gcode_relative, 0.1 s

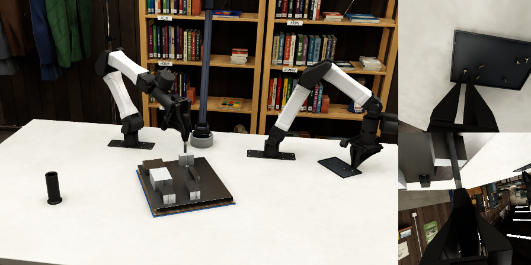R 239 -28 159, 50 75 -43, -83 55 0, 33. L 153 614 28, 1 0 -100, -86 -51 -1, 10. Camera 1689 208 791, -91 -12 -40, -14 99 2

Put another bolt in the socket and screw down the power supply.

T1 G91 G1 X0.0 Y0.0 Z0.0 A0.0 B0.0 C0.0 S22.5
T2 G91 G1 X0.0 Y0.4 Z-1.9 A0.0 B0.2 C-1.0 S10.5
